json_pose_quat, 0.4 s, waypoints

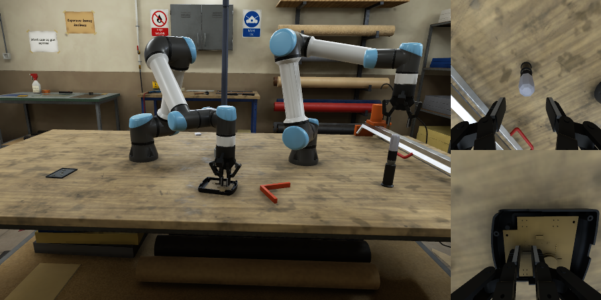R 440 25 798, 1 -1 -100, -22 -98 1, 17. L 362 714 1034, 0 0 -100, -50 -87 0, 60. Camera 1589 66 1260, -96 -3 -28, -4 100 1
{"right": {"position": [0.440, 0.025, 0.798], "rotation": [0.005, 0.994, -0.110, 0.006], "gripper": 0.017}, "left": {"position": [0.362, 0.714, 1.034], "rotation": [0.000, 0.966, -0.259, -0.001], "gripper": 0.060}}

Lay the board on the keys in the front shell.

{"right": {"position": [0.440, 0.025, 0.802], "rotation": [0.004, 0.994, -0.110, 0.006], "gripper": 0.016}}
